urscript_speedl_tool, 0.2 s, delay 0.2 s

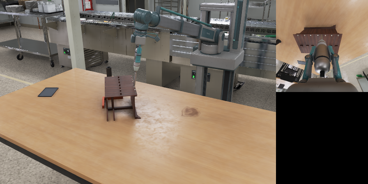R -14 438 1454, -14 99 6, 11 8 -99, 34. Base. Camera 763, -1 40 92, 100 3 0

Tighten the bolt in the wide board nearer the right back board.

speedl(in_tool([-0.004, 0.000, 0.001, -0.01, 0.01, 0.01]), a=5)
rq_move(255)
set_base([0.000, 0.000, 0.00])
